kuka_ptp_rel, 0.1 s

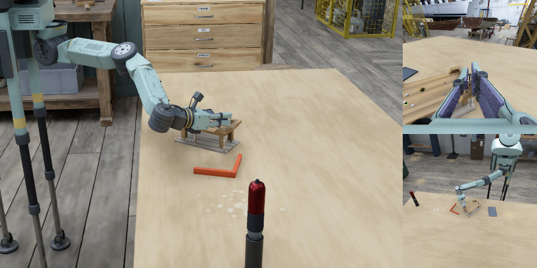R joints 28 94 115 50 142 101 -110, 855 -400 123, 82 52 -24, 53 -85 0, 6. Torso joints 604. Base. Camera 704 -1945 760, 4 91 -41, 100 -5 0

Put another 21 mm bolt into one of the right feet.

PTP_REL {A1 0.27, A2 -0.23, A3 0.05, A4 -0.34, A5 0.04, A6 -0.05, A7 -0.07}
GRIP(0.0)
